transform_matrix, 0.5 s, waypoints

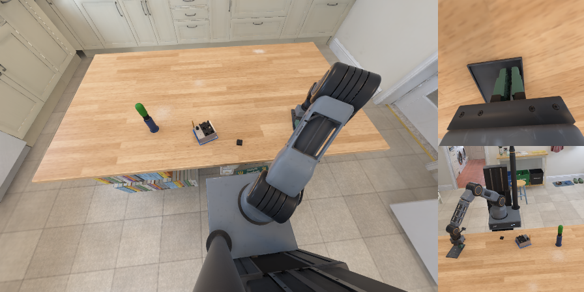R 422 -315 21, -15 4 -99, 23 97 0, 8. Base. Camera 4 159 654, 47 -5 -88, -11 -99 0
matrix: -0.962 0.227 -0.150 0.422 0.224 0.974 0.038 -0.315 0.155 0.003 -0.988 0.021; gripper: 0.008
base: 0.000 0.000 0.000

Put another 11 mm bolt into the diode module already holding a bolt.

matrix: -0.962 0.232 -0.146 0.421 0.228 0.973 0.043 -0.313 0.152 0.008 -0.988 0.029; gripper: 0.000
